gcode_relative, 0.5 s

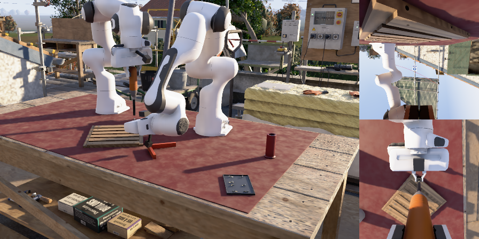R 449 190 1099, 0 3 -100, 98 -18 0, 34. L 451 201 884, -16 -98 -15, 99 -17 0, 2. Camera 1625 1195 1341, -80 -52 -28, -55 84 1

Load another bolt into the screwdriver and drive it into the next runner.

T1 G91 G1 X0.1 Y-0.8 Z-6.9 A0.0 B0.0 C0.0 S24.8
T2 G91 G1 X-0.1 Y0.2 Z0.0 A0.0 B0.0 C0.0 S0.4
